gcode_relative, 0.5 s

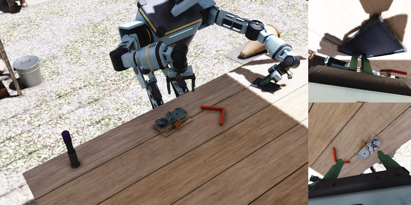R 556 -302 267, 0 0 -100, -51 -86 0, 104. L 545 311 19, -50 -47 -73, 69 -72 0, 12. Base. Camera 1667 -1123 1288, -68 40 -62, 57 82 -8

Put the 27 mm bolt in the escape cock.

T2 G91 G1 X-0.4 Y-1.1 Z7.6 A0.0 B0.0 C0.0 S0.3
